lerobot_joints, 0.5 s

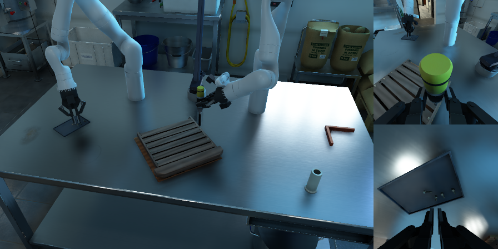R joints -47 34 4 126 -55 30 -43, 372 -526 52, 30 22 -93, -59 81 0, 8. L joints 4 30 1 122 -58 67 -29, 330 78 192, -28 -76 -59, -94 35 0, 31. Camera 1415 219 914, -78 -15 -61, -19 98 0
{"right_j1.pos": -47.5, "right_j2.pos": 34.0, "right_j3.pos": 3.9, "right_j4.pos": 126.3, "right_j5.pos": -54.9, "right_j6.pos": 29.8, "right_j7.pos": -42.7, "right_grip.pos": 9, "left_j1.pos": 3.6, "left_j2.pos": 29.8, "left_j3.pos": 1.3, "left_j4.pos": 122.2, "left_j5.pos": -57.7, "left_j6.pos": 66.6, "left_j7.pos": -28.8, "left_grip.pos": 37}

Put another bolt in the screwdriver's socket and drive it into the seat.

{"right_j1.pos": -50.2, "right_j2.pos": 36.5, "right_j3.pos": 1.9, "right_j4.pos": 126.5, "right_j5.pos": -57.2, "right_j6.pos": 28.2, "right_j7.pos": -37.6, "right_grip.pos": 10, "left_j1.pos": 3.5, "left_j2.pos": 30.9, "left_j3.pos": 1.2, "left_j4.pos": 122.6, "left_j5.pos": -58.2, "left_j6.pos": 65.9, "left_j7.pos": -27.5, "left_grip.pos": 0}
